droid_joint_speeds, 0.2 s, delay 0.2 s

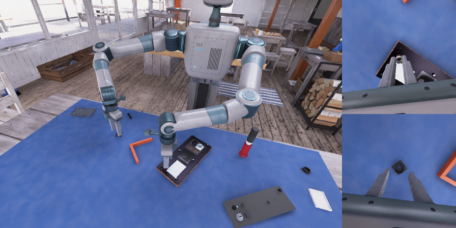R joints 71 66 -93 105 -103 72 -113, 528 -434 41, 0 0 -100, 44 90 0, 55. L joints 75 1 -91 64 -104 82 -8, 659 -77 53, 0 0 -100, -95 -31 0, 17. Torso joints 726. Base. Camera 1121 57 726, -77 -20 -61, -29 96 4

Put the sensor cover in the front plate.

[0.00, 0.00, 0.00, 0.00, 0.00, 0.00, 0.00, 0.57, 0.01, -0.18, -0.07, -0.28, 0.03, 0.14, -0.08, 1.00, 0.000, 0.000, 0.000, 0.00]
